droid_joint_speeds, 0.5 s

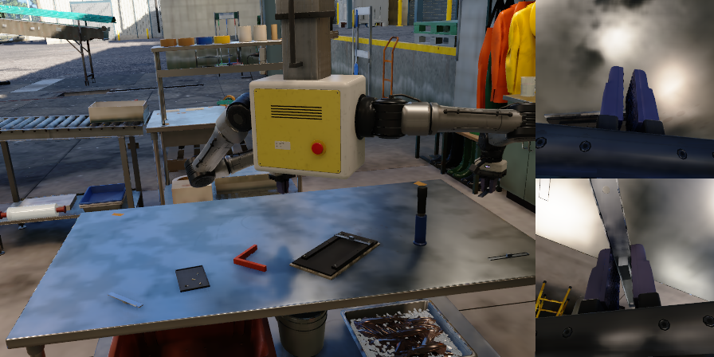R joints 83 71 -106 95 85 -68 -139, 472 -485 204, 1 -1 -100, 28 96 0, 15. L joints 13 48 -35 129 48 -103 112, 340 259 159, 0 -1 -100, 86 -50 0, 8. Torso joints 431. Base. Camera -1366 -568 819, 84 44 -31, 45 -89 -5

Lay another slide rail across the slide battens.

[0.24, 0.05, -0.09, 0.43, -0.04, -0.15, -0.13, 1.00, 0.01, 0.00, 0.01, 0.01, 0.01, -0.02, 0.01, 0.91, -0.007, 0.000, 0.000, 0.000]
